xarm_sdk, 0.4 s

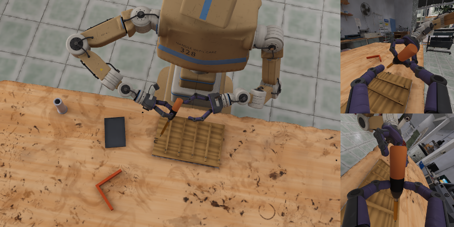R 374 -83 165, 20 94 -29, 72 5 69, 23, tips 0 -21 130, 0 19 130. L 350 -21 179, 38 -92 -12, -92 -39 0, 58, tips 0 38 146, 0 -37 146. Base. Camera 995 -35 1742, -37 -4 -93, -16 99 2
right.set_servo_cartesian([374.0, -83.5, 165.2, 112.7, -41.8, 152.1])
right.set_gripper_position(156)
right.move_thumb(0.0, -20.7, 129.9)
right.move_index(0.0, 19.0, 129.9)
left.set_servo_cartesian([350.3, -21.1, 178.9, 178.4, -83.4, -65.7])
left.set_gripper_position(393)
left.move_thumb(0.0, 37.8, 146.0)
left.move_index(0.0, -37.0, 146.2)
base.move(0.0, 0.0, 0.0)

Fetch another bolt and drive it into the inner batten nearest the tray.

right.set_servo_cartesian([372.1, -80.1, 167.1, 112.1, -45.0, 151.0])
right.set_gripper_position(57)
right.move_thumb(0.0, -7.7, 122.6)
right.move_index(0.0, 0.1, 119.0)
left.set_servo_cartesian([349.3, -18.0, 181.7, 179.2, -83.8, -66.7])
left.set_gripper_position(396)
left.move_thumb(0.0, 38.0, 146.0)
left.move_index(0.0, -37.4, 146.2)
base.move(0.1, 0.1, 0.0)
